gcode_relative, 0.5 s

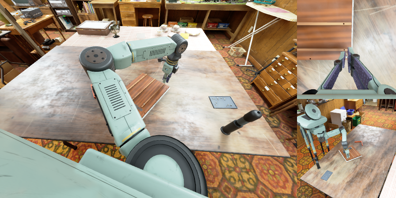R 740 77 834, 5 12 -99, 94 -33 0, 6. Base. Head 19 53. Camera 226 23 1299, 56 19 -80, 32 -95 0

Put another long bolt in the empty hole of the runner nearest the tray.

G91 G1 X-2.7 Y14.3 Z-8.4 A-11.4 B4.1 C-0.4 S0.4
